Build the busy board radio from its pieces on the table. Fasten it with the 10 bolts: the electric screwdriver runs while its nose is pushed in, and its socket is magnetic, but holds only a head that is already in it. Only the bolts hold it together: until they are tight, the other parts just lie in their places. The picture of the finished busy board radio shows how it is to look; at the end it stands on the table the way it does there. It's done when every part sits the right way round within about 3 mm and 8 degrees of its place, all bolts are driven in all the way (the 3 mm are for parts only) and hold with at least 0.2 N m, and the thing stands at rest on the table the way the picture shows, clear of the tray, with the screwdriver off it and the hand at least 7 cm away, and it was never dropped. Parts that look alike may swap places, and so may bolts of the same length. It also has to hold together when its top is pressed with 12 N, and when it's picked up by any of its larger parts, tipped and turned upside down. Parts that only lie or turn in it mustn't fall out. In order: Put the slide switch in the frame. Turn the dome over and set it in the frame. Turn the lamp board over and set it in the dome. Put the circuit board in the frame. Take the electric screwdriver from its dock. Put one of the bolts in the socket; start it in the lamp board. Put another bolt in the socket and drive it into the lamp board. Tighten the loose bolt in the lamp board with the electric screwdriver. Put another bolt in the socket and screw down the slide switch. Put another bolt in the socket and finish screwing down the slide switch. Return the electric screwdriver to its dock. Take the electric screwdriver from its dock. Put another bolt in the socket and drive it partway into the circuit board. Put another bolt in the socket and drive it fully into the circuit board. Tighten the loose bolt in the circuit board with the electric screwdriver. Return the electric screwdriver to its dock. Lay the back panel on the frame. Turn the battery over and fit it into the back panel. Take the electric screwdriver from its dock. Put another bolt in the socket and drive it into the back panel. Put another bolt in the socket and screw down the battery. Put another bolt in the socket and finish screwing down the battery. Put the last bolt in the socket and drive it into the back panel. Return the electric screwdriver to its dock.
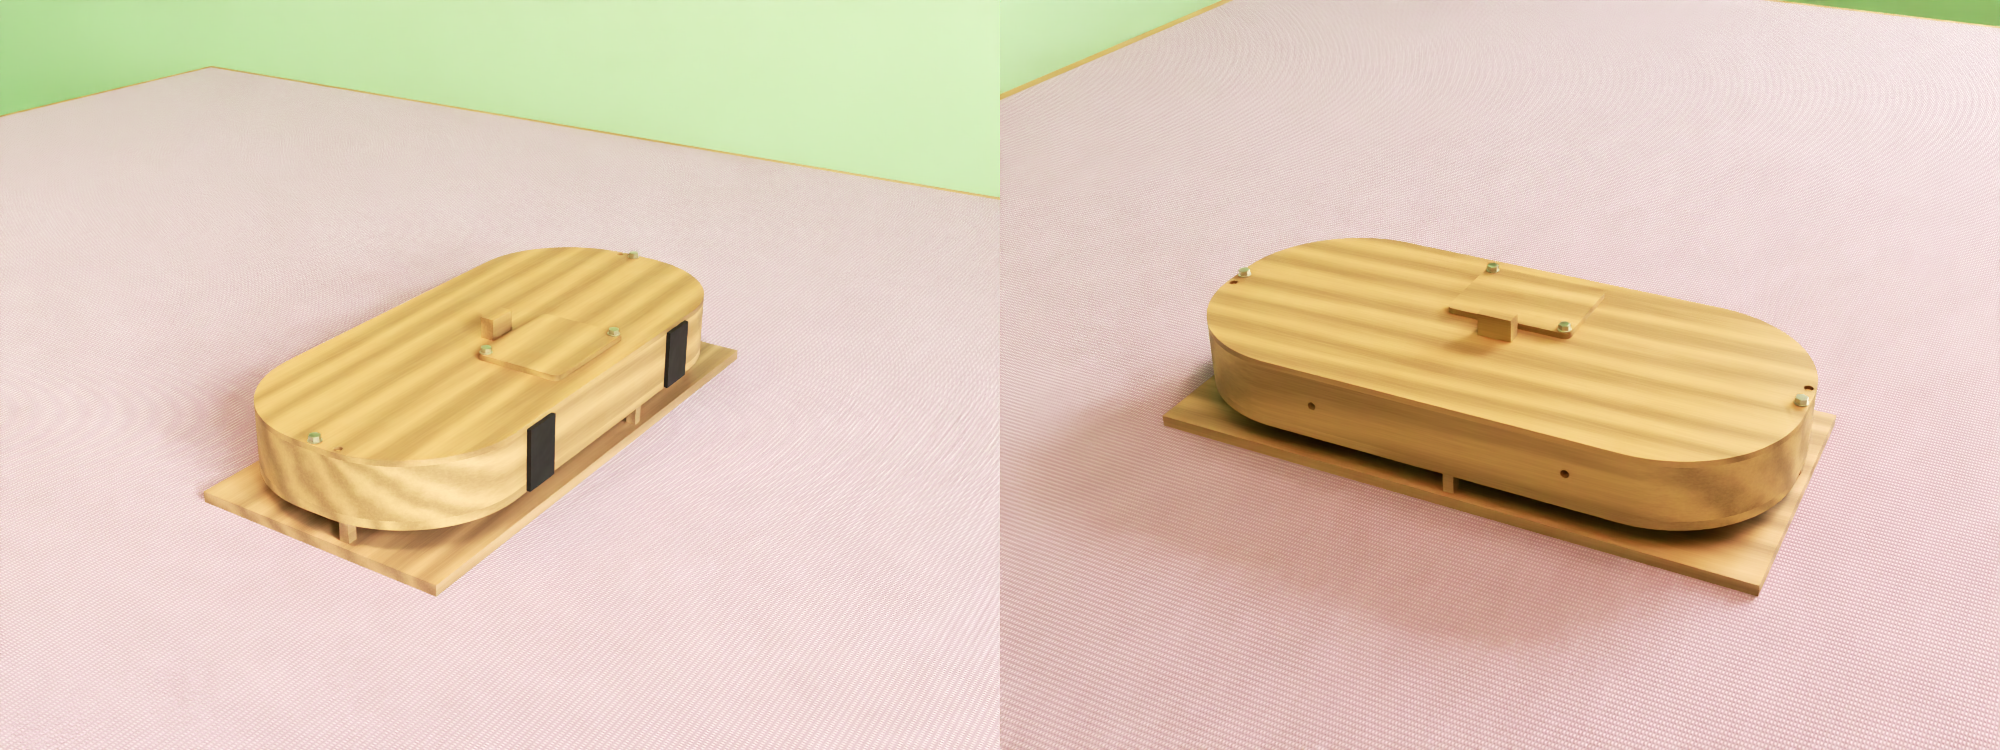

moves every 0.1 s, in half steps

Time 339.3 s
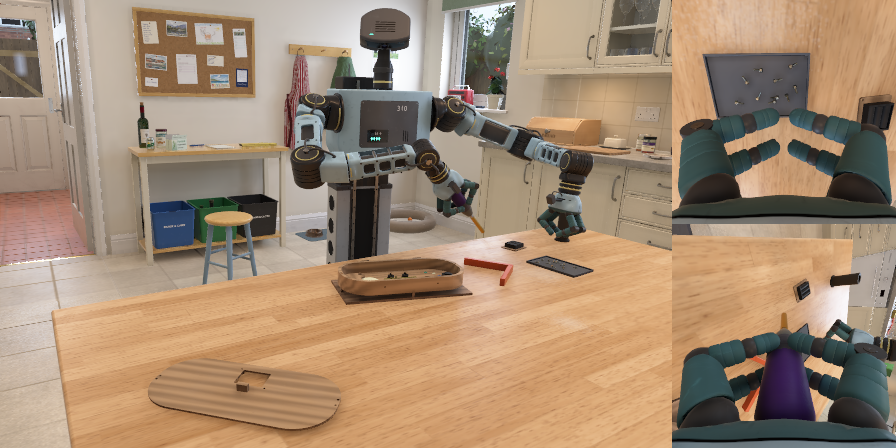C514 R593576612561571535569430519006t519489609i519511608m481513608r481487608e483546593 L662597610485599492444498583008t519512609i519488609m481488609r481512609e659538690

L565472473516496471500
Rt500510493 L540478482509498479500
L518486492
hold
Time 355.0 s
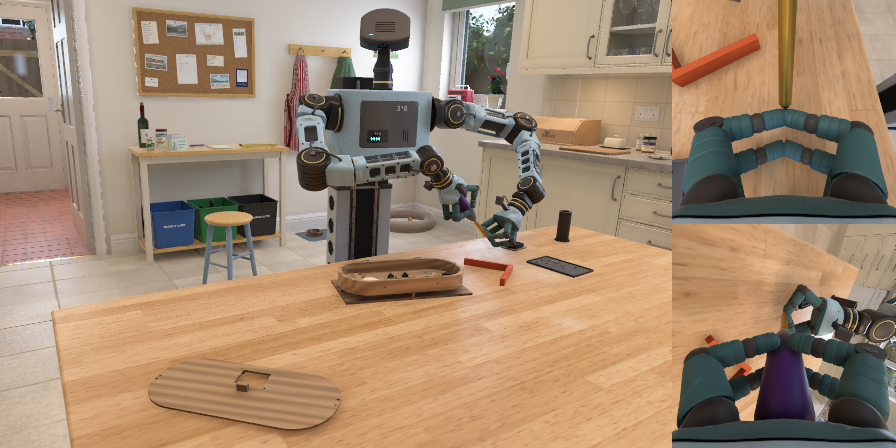C514 R597581616562571535553430548006t519489608i519511608m481513608r481487608e487548594 L619608627438570465451500587000t519505607i519496608m481495608r481505608e660526709

R498498501470466483500
R498498501503504501500
R498498501540546521500
R497496502567578538500 Li500511490r500487489
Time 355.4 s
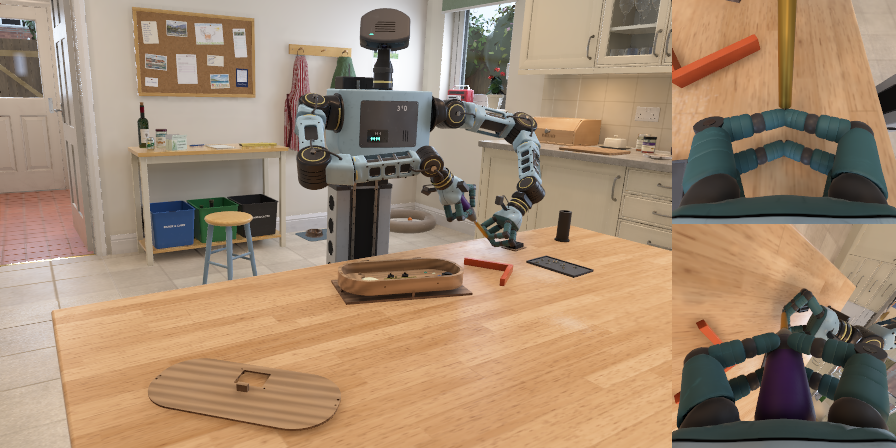C514 R597581616562571534544433560006t519489608i519511608m481513608r481487608e487547594 L619607627438570465451500587000t519505607i519496608m481495608r481505608e660526709

R497496502581594546500 Lt500494496i500509493m500510492r500490492
R497496502586600548500 Lt500496498i500506496m500508495r500492495
R498496501586600548500 Lt500498499i500503497m500505497r500495497
R498496501570582539500e503508505 Lt500499499i500502498m500504498r500496498
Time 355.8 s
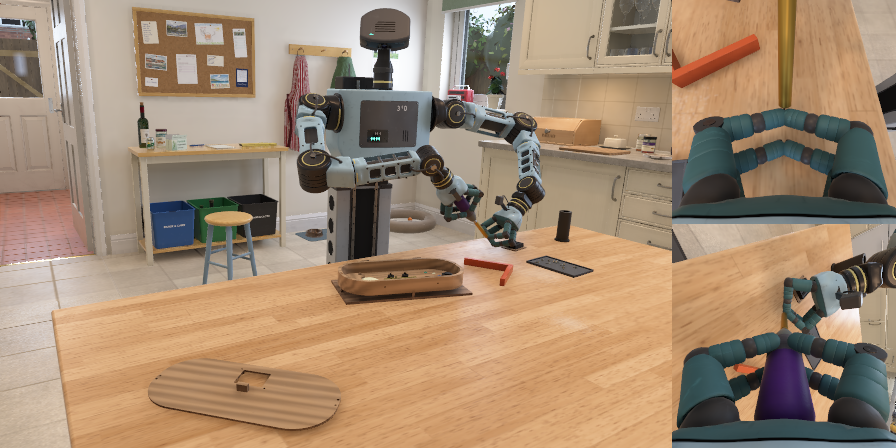C514 R597581616562571534578438489006t519489608i519511608m481513608r481487608e487550595 L619608627438570465451500587000t519505608i519496608m481495609r481506609e660526709

R498496501543550524500
R497496502505506502500
R497498502469464481500 Lt500498499i500503498m500505496r500495496
R497498504446438469500 Li500504498m500506496r500494496
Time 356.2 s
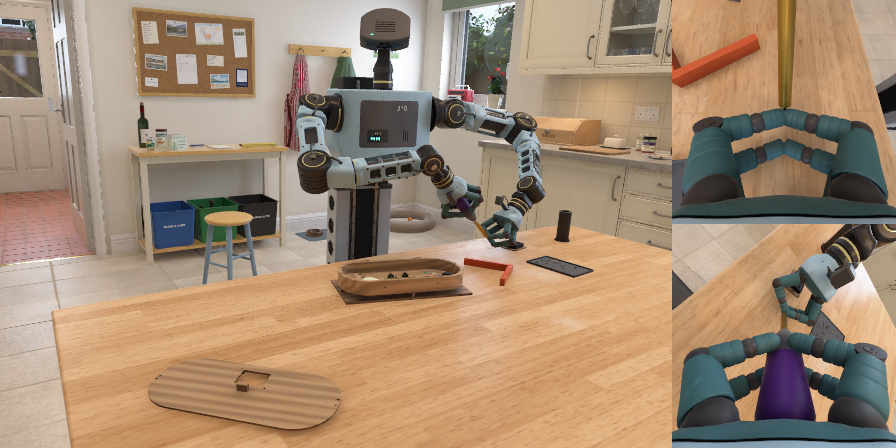C514 R597580617562571534579445471006t519489608i519511608m481513608r481487608e488550596 L619608627438570465451500587000t519505608i519496608m481494609r481506609e660526709

R499498503437430466500 Lt500497498i500505497m500506495r500494495
R498498501449444471500 Li500505496m500507495r500493495
R498498501470466483500 Lt500496497r500492494
R497498499 Li500506495m500508494
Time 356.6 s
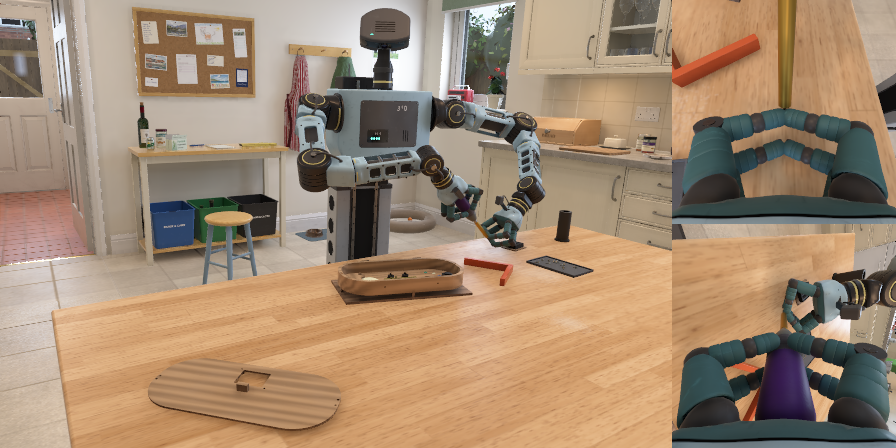C514 R597581616562571534570431517006t519489608i519511608m481513608r481487608e487549595 L619608627438570465451500587000t519505608i519496608m481495609r481506609e660526709

R497496499 Li500507495
R497494499 Lr500491494
Lt500495496i500508494m500509493r500491493
Lm500510492r500490492
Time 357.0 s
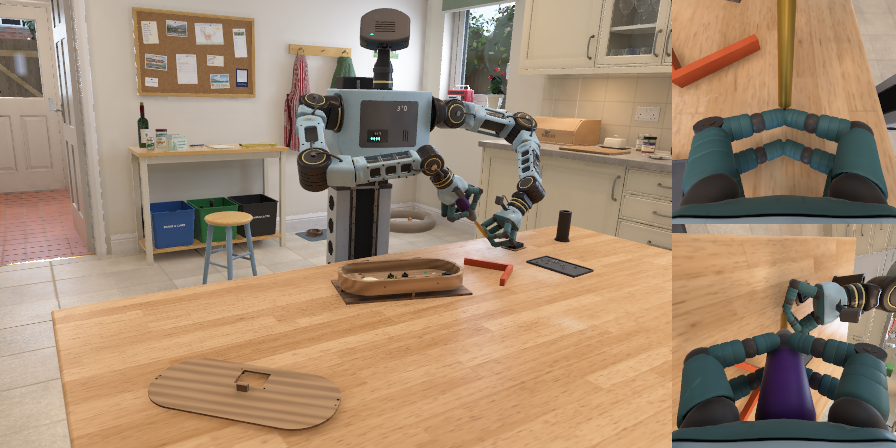C514 R597581616562571534569430519006t519489608i519511608m481513608r481487608e487548595 L619607627438570465451500587000t519505608i519496608m481495609r481505609e660526709

L498500501
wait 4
Li500507494m500509493r500491493
Lt500498498i500503497m500504497r500496497
Lt500501500i500499500m500499500r500501500
Lt500503500i500497500m500497500r500503500
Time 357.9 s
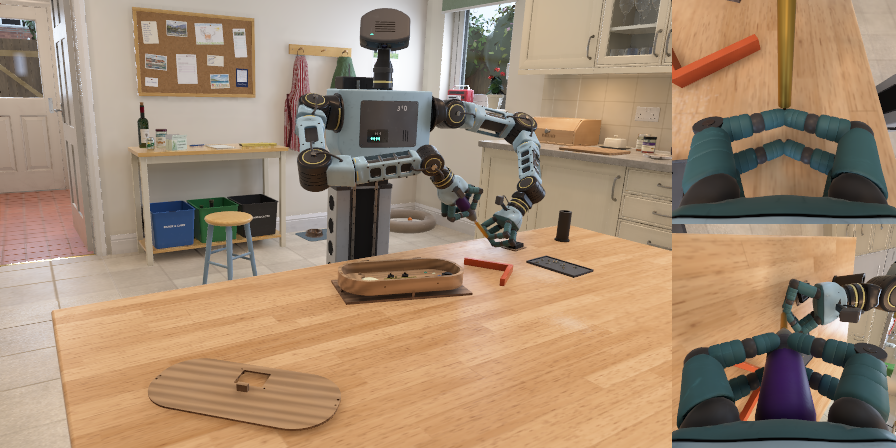C514 R597581616562571534569431519006t519489608i519511608m481513608r481487608e488548595 L619607627438570465451500587000t519505608i519495608m481494609r481506609e660526709

Lt500505501i500495501m500495500r500505500
L497500502t500507501i500492501m500494500r500506500
R497498502 Li500491501m500495500r500505500
Li500494501
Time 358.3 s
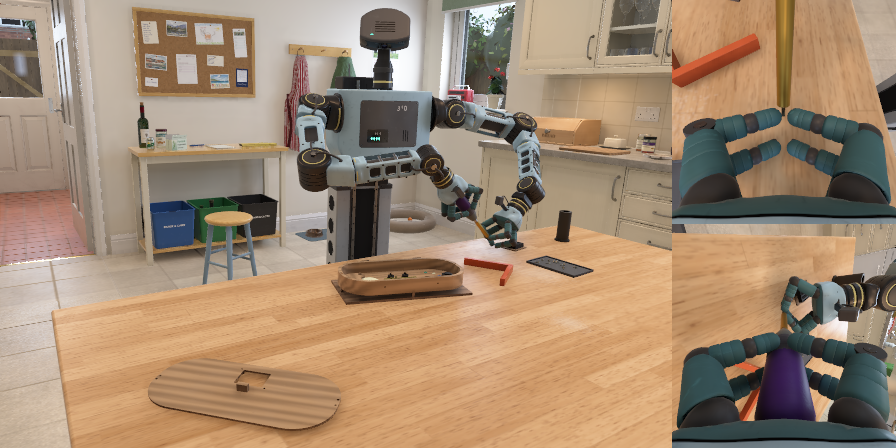C514 R597580616562571534569430519006t519489608i519511608m481513608r481487608e487548595 L619608627438570465451500587007t519511609i519489609m481489609r481512609e660526709

Li500498500
R493494499
R486486496
R480480493
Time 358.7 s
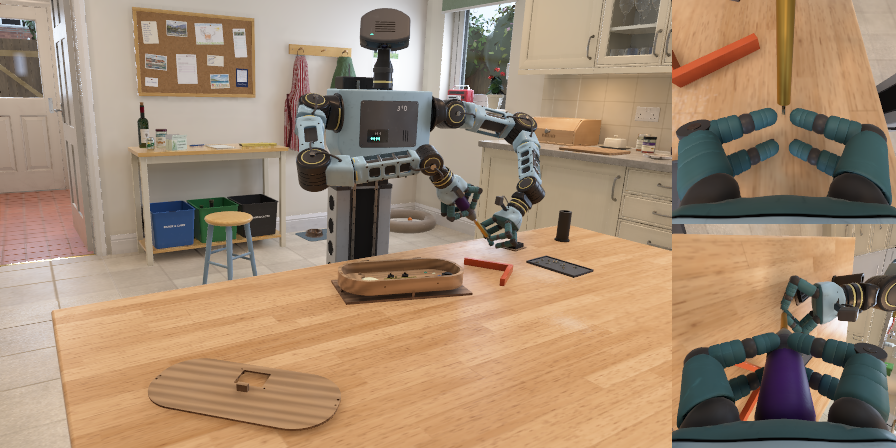C514 R597580616562571534569430519006t519489608i519511608m481513608r481487608e487548594 L619608627438570465451500587010t519513609i519486609m481487609r481513609e660526709

R479478491
R484482493
hold
R496494500
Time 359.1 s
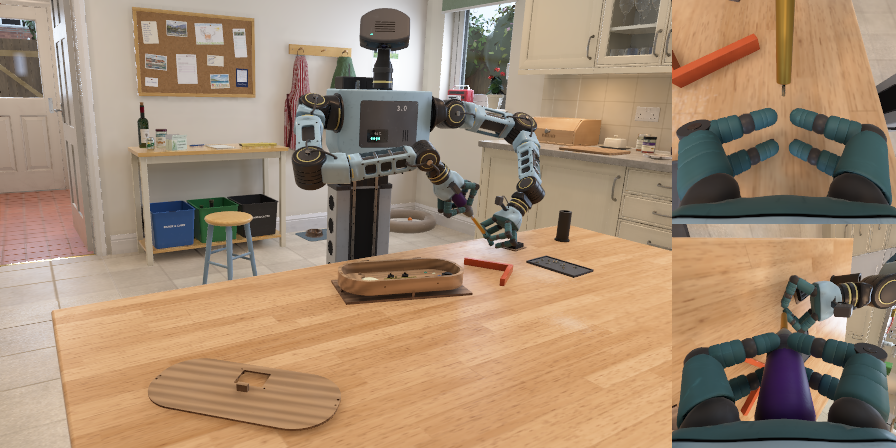C514 R594577614562571534569430519006t519489608i519511608m481513608r481487608e484547594 L618608627438570465451500587010t519513609i519486609m481487609r481513609e660526709

hold
hold
hold
hold
Ri500487487
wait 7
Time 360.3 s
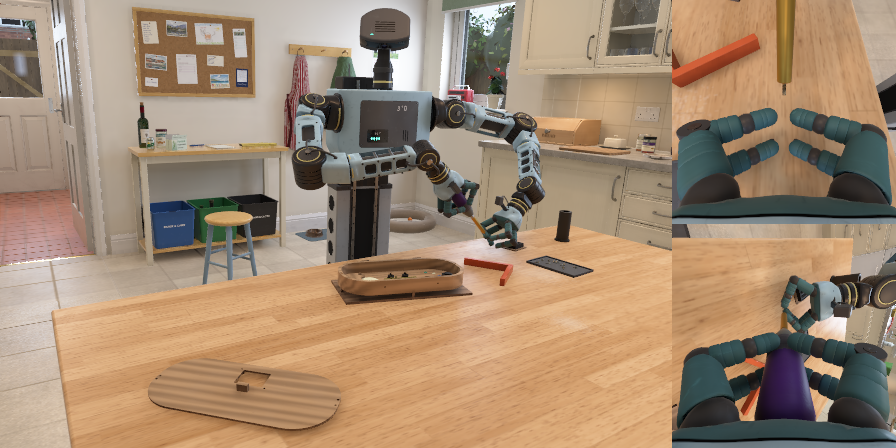C514 R594577614562571534569430519006t519489608i519511608m481513608r481487608e484547594 L619608627438570465451500587010t519513609i519486609m481487609r481513609e660526709

hold
hold
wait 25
L498498501
R493492495499502503500 L501494502
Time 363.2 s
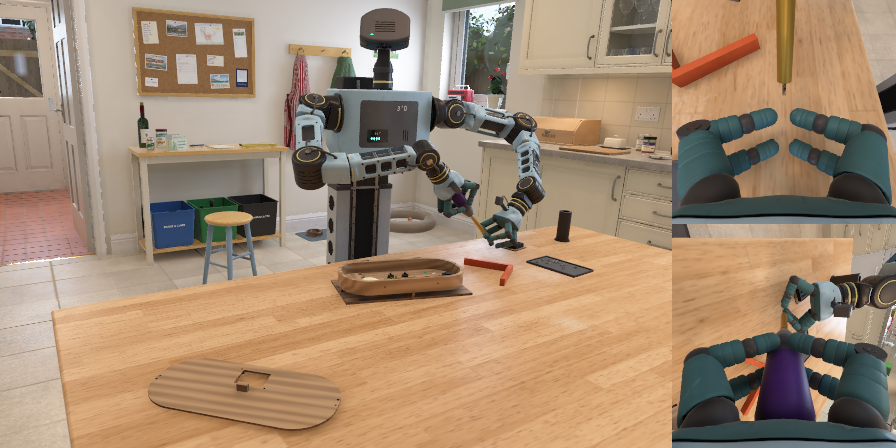C514 R594577614562571534569430519006t519489608i519511608m481513608r481487608e484547594 L619608627438570465451500587010t519513609i519486609m481487609r481513609e660526709

R484486488501504506500 L506490503498504497500r500499499
R469474474502508512500 L518486499492512491500i500501500m500501500r500499500
R455464461504512519500 L527484492487524482500
R440454446503518526500 L536482478478540469500
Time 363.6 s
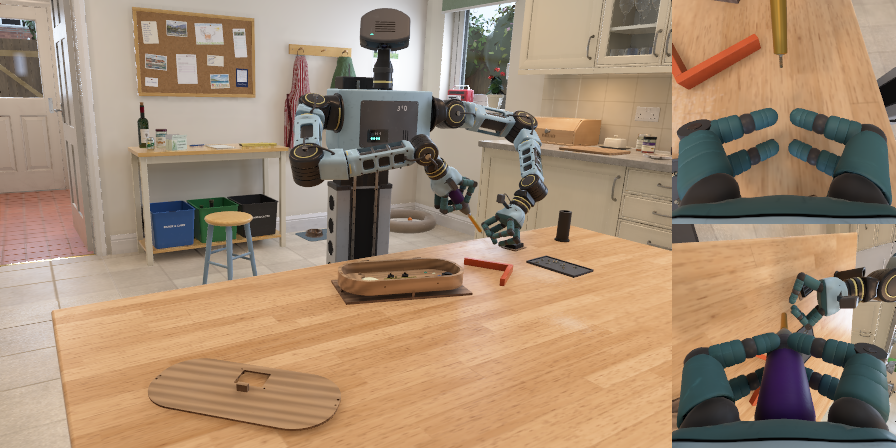C514 R590574611559574532574434515006t519489608i519511608m481513608r481487608e482544592 L621606626439572466456505590010t519513609i519487609m481488609r481512609e660525709

R427450435503522530500e469446478 L540484466470556459500i500501500
R417456430502524533500 L545488454465570451500
R410462425501526534500 L547492448463578447500
R409476423501526534500 L544496443464586444500
